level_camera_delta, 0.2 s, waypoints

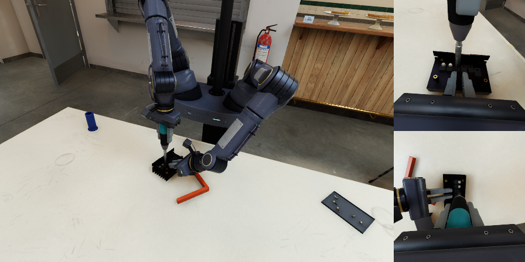R -93 506 667, 0 100 -2, -87 0 49, 33. L -59 625 647, -67 56 49, 60 0 80, 11. Base. Camera 1420, 3 57 82, 100 -6 0

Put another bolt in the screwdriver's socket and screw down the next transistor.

R500501500500500500467 L501503500499500499500 B500500500
